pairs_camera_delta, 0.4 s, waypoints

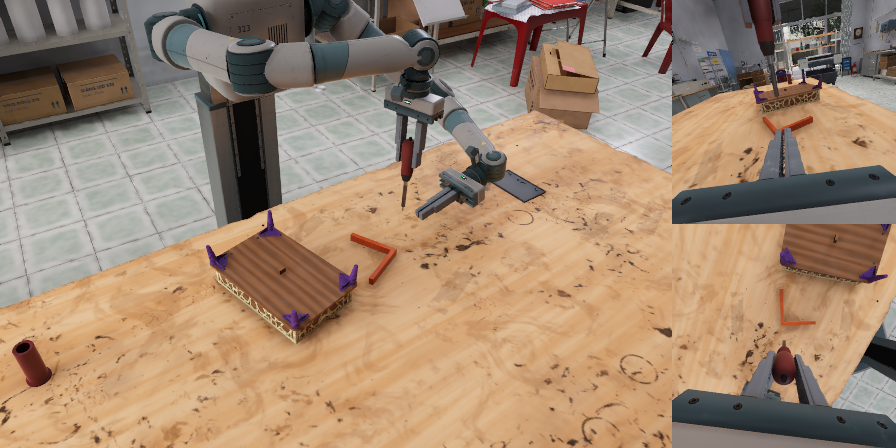R 171 -154 1267, 0 79 61, -75 -40 52, 35. L 227 -29 1416, -81 51 -29, -56 -49 67, 4. Base. Camera 1684, 0 -79 -62

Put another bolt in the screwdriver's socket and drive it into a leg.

R: position x=-98 y=+68 z=-90 rotation rx=+0.8 ry=-1.3 rz=-1.2 grip=-35 | L: position x=+83 y=-40 z=+42 rotation rx=-2.5 ry=+18.5 rz=-20.6 grip=+3 | base forward=+0 left=+0 turn_left=+0.0
